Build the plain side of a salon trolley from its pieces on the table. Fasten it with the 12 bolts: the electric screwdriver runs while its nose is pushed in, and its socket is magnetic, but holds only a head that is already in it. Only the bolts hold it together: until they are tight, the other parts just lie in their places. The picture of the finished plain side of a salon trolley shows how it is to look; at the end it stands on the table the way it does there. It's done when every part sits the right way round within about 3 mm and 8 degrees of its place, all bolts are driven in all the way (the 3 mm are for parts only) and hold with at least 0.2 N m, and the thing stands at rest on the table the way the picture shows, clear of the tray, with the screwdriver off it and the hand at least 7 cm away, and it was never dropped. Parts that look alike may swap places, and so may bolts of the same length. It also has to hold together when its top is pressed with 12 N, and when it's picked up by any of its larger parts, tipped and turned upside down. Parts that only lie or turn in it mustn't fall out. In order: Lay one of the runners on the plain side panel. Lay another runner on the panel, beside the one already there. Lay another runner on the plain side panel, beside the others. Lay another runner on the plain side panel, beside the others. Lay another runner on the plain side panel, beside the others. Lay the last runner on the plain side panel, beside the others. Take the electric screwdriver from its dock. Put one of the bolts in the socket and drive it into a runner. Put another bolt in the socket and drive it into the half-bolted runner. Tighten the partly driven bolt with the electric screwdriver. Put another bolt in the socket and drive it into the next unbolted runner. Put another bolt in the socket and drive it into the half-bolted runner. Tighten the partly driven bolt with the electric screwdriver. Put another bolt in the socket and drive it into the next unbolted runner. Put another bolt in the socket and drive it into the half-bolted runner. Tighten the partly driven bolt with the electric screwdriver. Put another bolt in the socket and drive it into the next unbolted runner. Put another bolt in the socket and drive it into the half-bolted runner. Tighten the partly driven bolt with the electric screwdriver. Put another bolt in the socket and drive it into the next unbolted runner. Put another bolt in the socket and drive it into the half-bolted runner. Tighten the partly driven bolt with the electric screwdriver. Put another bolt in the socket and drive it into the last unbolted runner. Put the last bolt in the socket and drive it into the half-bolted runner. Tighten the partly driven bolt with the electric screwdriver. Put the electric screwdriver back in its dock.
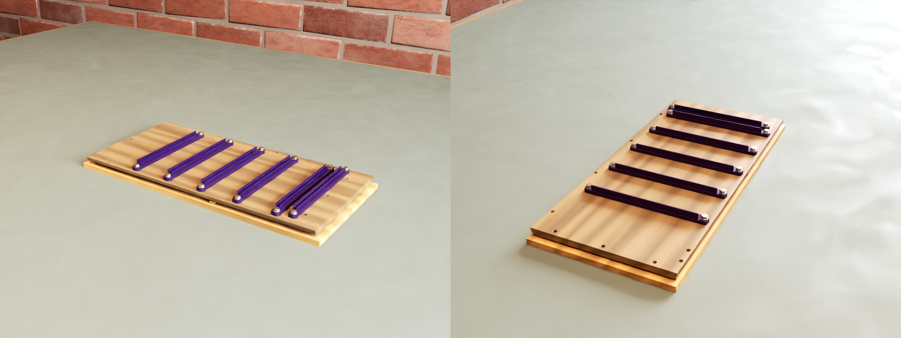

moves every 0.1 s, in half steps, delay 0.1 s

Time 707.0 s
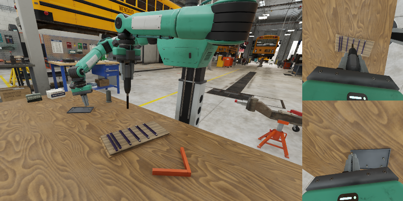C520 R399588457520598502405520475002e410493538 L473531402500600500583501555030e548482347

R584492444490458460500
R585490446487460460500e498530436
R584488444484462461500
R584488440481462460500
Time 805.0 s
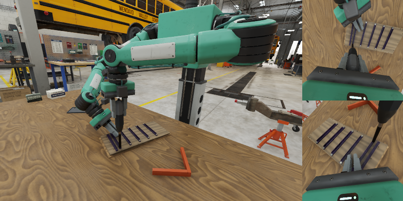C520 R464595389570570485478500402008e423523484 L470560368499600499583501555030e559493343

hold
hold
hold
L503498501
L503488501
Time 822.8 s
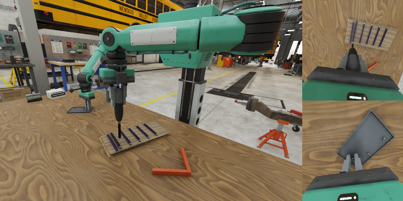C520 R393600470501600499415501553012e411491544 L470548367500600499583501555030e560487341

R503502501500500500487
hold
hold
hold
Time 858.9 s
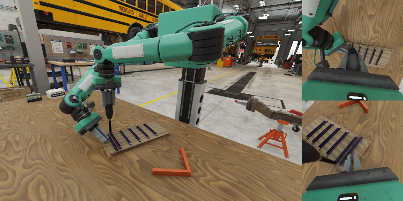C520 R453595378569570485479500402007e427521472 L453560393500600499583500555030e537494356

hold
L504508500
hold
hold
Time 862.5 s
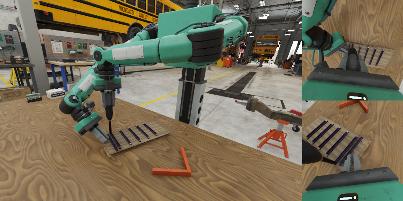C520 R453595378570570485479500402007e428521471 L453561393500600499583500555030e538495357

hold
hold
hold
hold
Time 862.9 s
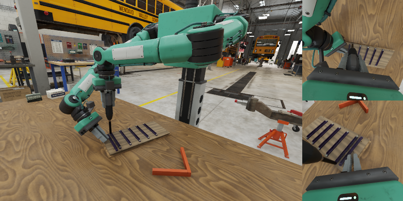C520 R453595378570570485479500402007e428521471 L453561393500600499583500555030e537495357

L503508501500500500500
hold
hold
hold
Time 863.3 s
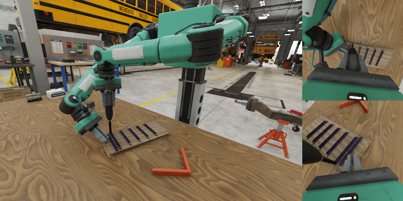C520 R453595378570570485479500402007e428521471 L453562393500600499583500555030e537495357

L504504500
L504492498
L504476498
L514462498
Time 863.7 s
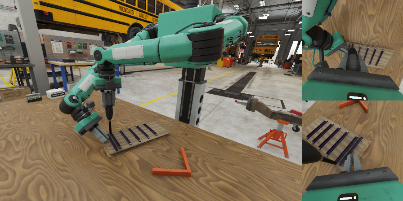C520 R453595378570570485479500402007e427521472 L453560393500600499583500555030e538494356

L527448496
L549464483
L570486466
L572498448
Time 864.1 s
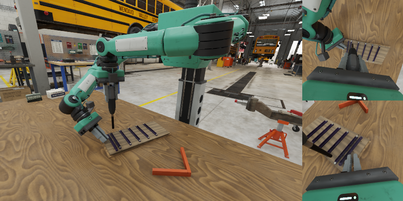C520 R453595377570570485479500402007e427521471 L459553392500600499583500555030e542490352

L561500433
L538500422500500500500
L515496420
L500496436
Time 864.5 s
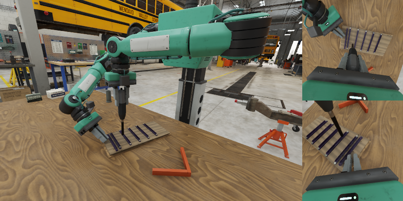C520 R453595377569570485478500402007e427521472 L471553377500600499583500555030e557489343

L495498458
L498498481
hold
hold
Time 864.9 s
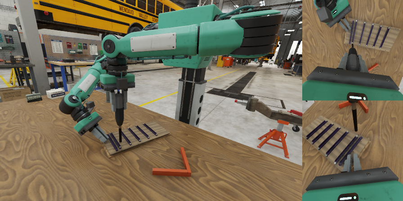C520 R453595377569570485478500402007e427521472 L471553367500600499583500555030e560489341

L501496502501500502500
hold
hold
hold
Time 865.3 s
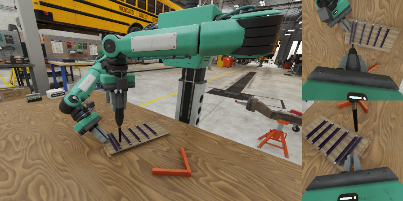C520 R453595377569570485478500402007e427521472 L471553367499600500583501555030e560489341

hold
hold
hold
hold
hold
hold
L502496499
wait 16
L501508502
L501520502
L501524502
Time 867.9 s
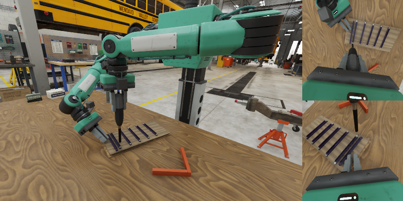C520 R453595377569570485478500402007e427521472 L470554367499600500583501555030e560489341

L503520501
L503514501
L503508501
hold
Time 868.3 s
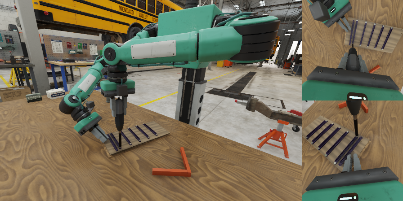C520 R453595377569570485478500402007e427521472 L470559367499600500583501555030e560492342

hold
L503498501
hold
hold
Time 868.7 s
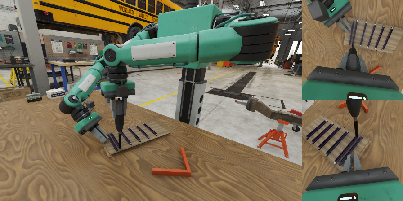C520 R453595377569570485478500402007e427521472 L470560367499600500583501555030e560492342

hold
hold
hold
hold
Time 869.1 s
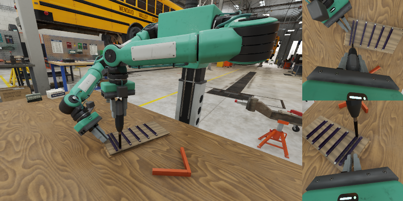C520 R453595377570570485478500402007e427521472 L470560367499600500583501555030e560492342

hold
hold
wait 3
L503500501
R504506503 L503504501
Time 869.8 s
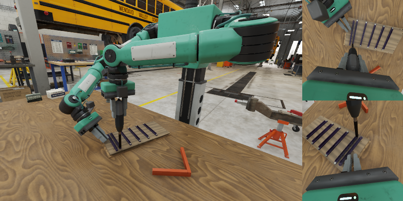C520 R453595377570570485478500402007e427521472 L470560367499600500583501555030e560492342

L503508501
L501514502
hold
hold
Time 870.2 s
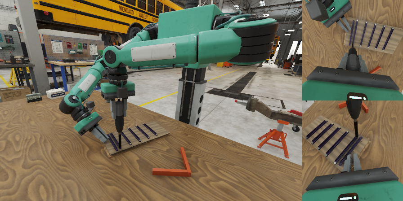C520 R453595377569570484478500402007e428521471 L470561367499600499583501555030e559493343

L503508501
hold
hold
L504510500
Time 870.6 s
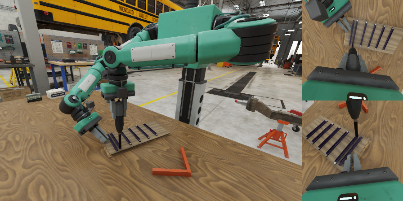C520 R453595377570570484478500402007e428521471 L470561367499600499583501555030e559493343

hold
hold
L504508503
hold
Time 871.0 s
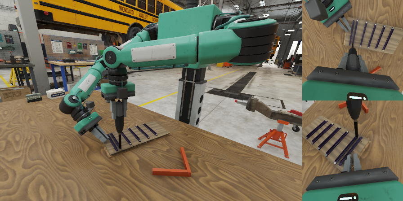C520 R453595377570570484478500402007e428521471 L470561367499600500583501555030e560493342

L503508501
hold
hold
hold
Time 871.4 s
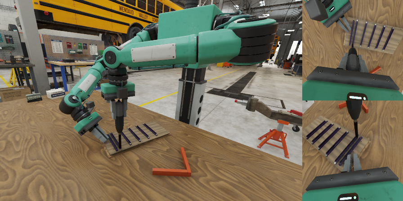C520 R453595377570570484478500402007e428521471 L470561367499600500583501555030e560493342

hold
hold
L503508501
hold
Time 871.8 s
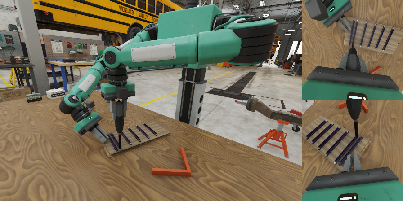C520 R453595377570570484478500402007e428521471 L470561367499600500583501556030e560493342

hold
hold
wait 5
L503498501
L503482501
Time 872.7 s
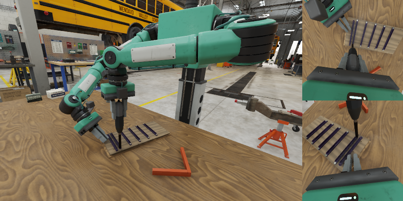C520 R453595377570570484478500402007e428521471 L470561367499600499583501555030e560493342

L503466501
L504448503
L501452502
L500466500
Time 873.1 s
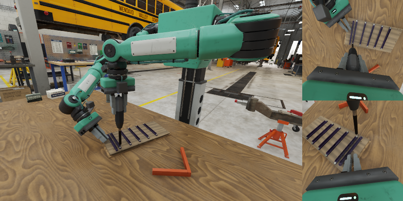C520 R453595377570570485479500402007e427521472 L471555367499600500583501555030e560490342

R504492505 L500480500
R504470505 L503490501
R493452517504504503500
R476446538510510506500
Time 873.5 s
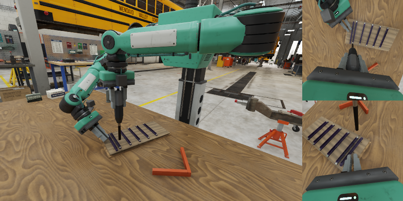C520 R453593378569570485479500402007e426520473 L470550367499600500583501555030e560487341

R462462560516514510500
R450484575519518513500
R446496581520520515500
R446496581520520515500
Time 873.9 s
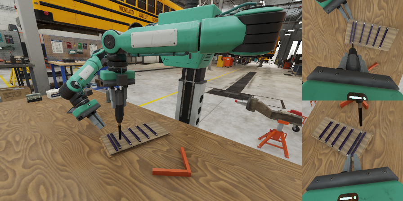C520 R443585392561578486466510407007e415511490 L470550367499600500583501555030e560487341

R446498581519522513500
R445500584518522514500
R445500584519522516500
R447500583519524516500e484466559
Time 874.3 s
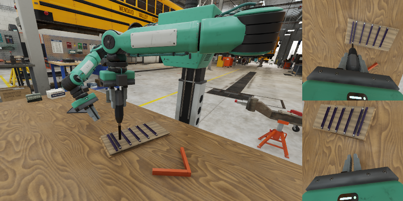C520 R432585408551585488451517414007e410506502 L470550367499600500583501555030e560487341

R446498581516524515500
R442496583516524515500
R440496584514524515500
R442496583514524515500
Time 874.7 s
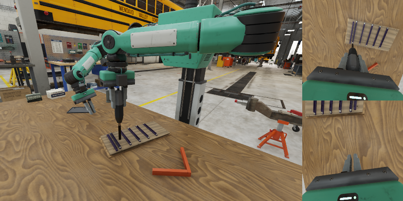C520 R419585426539592491434521428007e408498517 L470550367499600500583501555030e560487341

R443494580514526515500
R442494579512526516500
R443496580510526517500
R444498582510526517500e506472550
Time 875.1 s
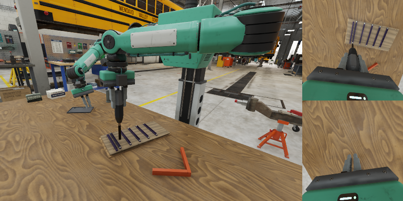C520 R404585447525597494417518447007e408491535 L470550367499600500583501555030e560487341

R444496582510526517500
R442494583509526518500
R444496582506526517500
R448496581506526517500
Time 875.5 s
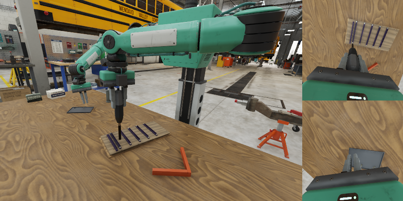C520 R393584463513599497408511463007e410486544 L470550367499600500583501555030e560487341

R456512570505524515500
R465536557503518512500
R479544535503510507500
R493536512
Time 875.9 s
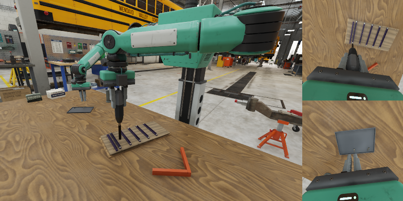C520 R383588478502600499402502480007e413484552 L470550367499600499583501555030e560487341

R501522502
L503496501
hold
hold
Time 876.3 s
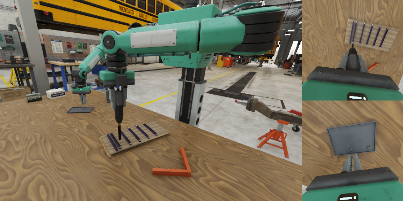C520 R381594480501600500402501482007e413486551 L470550367500600500583501555030e560487341

hold
hold
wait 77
R504502494
R506510484
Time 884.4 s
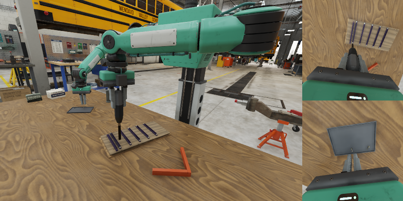C520 R381594479501600500402501482007e413487550 L470550367499600499583501555030e560487341

R506516480498500501506
R505520482
R506520488
R505514496501502502500
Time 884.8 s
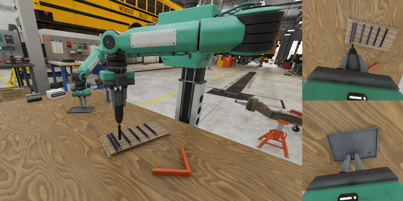C520 R382598476501600499402500482013e412489547 L470550367499600500583501555030e560487341

R504508498
R503502501
hold
hold
R503498501500500500487
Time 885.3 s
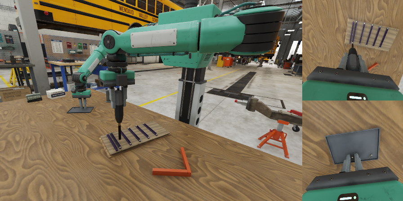C520 R382600475500600500402500483013e411490546 L470550367499600499583501555030e560487341

hold
hold
hold
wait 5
R502490499
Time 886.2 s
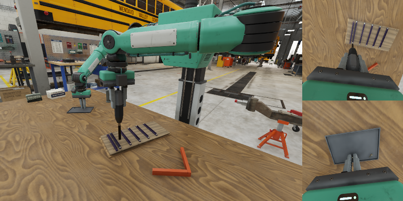C520 R382600475500600500402500483006e411490546 L470550367499600500583501555030e560487341

R503482496
R504486489
R506498484e492502479
R507506486
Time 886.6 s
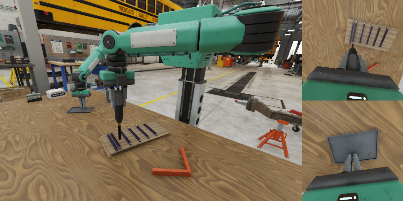C520 R382598474500600500402500483006e411490546 L470550367499600499583501555030e560487341

R505508496
hold
R503500501500500500516
hold
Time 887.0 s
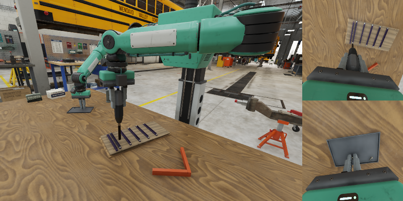C520 R383600473500600500402500483006e411490543 L470550367499600499583501555030e560487341

hold
hold
hold
hold
hold
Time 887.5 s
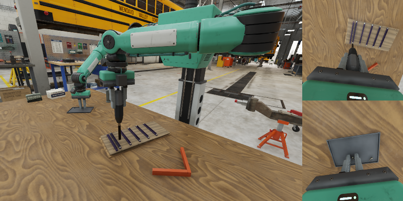C520 R383600472500600500402500483022e411490543 L470550367499600500583501555030e560487341

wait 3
R501494502
R501482506
R501470511500500500487
R501470520
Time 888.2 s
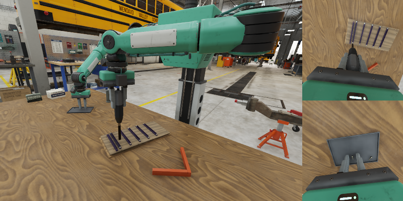C520 R382599473500600500402500483022e411490544 L470550367500600500583501555030e560487341

R500478524
R499486516
R501494506
hold
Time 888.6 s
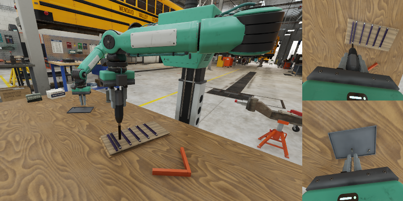C520 R382594477500600500402500483008e412487549 L470550368499600499583501555030e560487341

hold
hold
hold
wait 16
R504500498 L503492507
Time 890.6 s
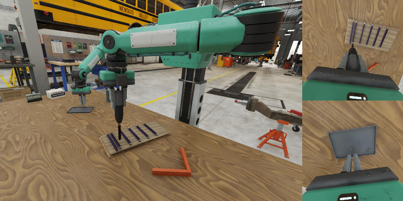C520 R382594477500600500402500483008e412487549 L470550367499600500583501555030e560487341

R504510494 L504484522
R503516492 L506472544
R502518495 L509460565
R502518499 L510450582
